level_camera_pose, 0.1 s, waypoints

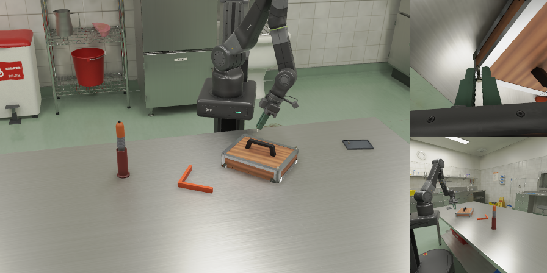R 239 905 1814, -41 91 -3, 2 -3 -100, 8. Base. Camera 1005, 1 47 88, 100 -1 0
R560726704459591497502497400008 B500500500

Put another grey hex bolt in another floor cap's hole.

R549727704448585496504498400006 B500501500
